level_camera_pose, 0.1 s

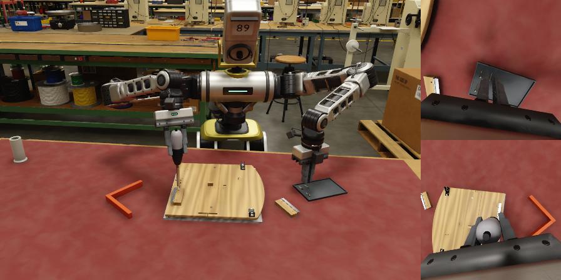R -95 453 904, 12 90 -41, -96 0 -29, 33. L 324 592 977, 0 100 0, 91 0 42, 9. Base. Camera 628, 0 42 91, 100 0 0
R476613476512590459404500471033 L581648494500600500591500542009 B500500500

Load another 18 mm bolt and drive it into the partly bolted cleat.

R476614476512590459404500472023 L581648494500600500591500542010
